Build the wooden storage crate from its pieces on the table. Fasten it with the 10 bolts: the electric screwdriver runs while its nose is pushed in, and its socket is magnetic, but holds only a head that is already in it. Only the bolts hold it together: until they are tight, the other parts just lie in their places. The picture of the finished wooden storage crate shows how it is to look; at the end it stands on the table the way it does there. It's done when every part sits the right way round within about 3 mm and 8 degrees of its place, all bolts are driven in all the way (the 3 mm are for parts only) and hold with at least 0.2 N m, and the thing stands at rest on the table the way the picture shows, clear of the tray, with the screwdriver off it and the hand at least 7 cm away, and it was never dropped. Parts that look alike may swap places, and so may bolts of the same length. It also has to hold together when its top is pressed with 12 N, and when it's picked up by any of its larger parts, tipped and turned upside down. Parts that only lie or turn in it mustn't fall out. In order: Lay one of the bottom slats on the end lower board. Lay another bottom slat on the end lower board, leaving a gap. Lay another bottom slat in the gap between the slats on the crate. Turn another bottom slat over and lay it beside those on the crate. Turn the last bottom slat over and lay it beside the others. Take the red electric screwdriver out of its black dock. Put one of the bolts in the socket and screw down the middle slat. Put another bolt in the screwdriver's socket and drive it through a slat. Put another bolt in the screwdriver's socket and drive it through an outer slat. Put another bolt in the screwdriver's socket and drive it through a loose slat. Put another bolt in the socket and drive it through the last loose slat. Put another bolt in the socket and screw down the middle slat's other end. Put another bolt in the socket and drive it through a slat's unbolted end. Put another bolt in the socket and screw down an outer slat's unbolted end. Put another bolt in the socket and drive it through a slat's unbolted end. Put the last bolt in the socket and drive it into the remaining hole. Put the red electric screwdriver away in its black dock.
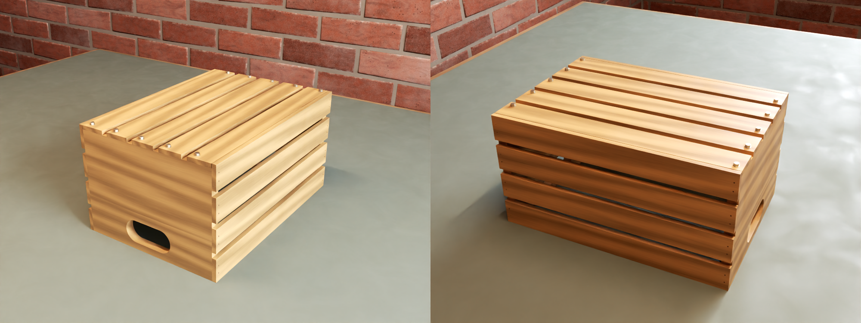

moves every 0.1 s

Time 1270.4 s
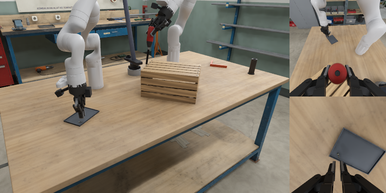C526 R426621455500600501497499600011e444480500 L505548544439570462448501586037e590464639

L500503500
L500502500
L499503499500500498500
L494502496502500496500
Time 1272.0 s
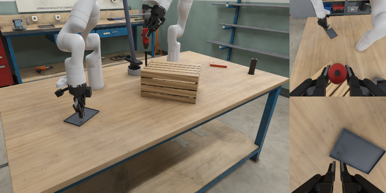C526 R426621455500600501497499600011e444480500 L499549539450581470449500586037e577462629

L501505500
L500507500
hold
L501505500
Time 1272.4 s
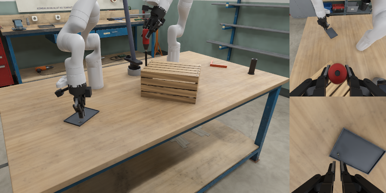C526 R426621455500600501497499600011e444480500 L498550539450581470448500586037e577462629

L501504500
hold
hold
hold
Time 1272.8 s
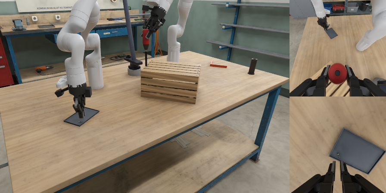C526 R426621455500600501497499600011e444480500 L498550539450581469448500586037e577462629

L501504500e492498502
L501506500
hold
L500505501
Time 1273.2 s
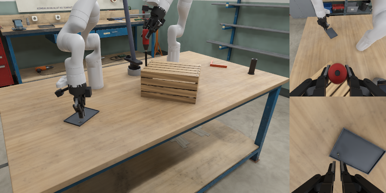C526 R426621455500600501497499600011e444480500 L498550539450581470448500586037e575462629

L501506501
hold
L501505500
L501506500
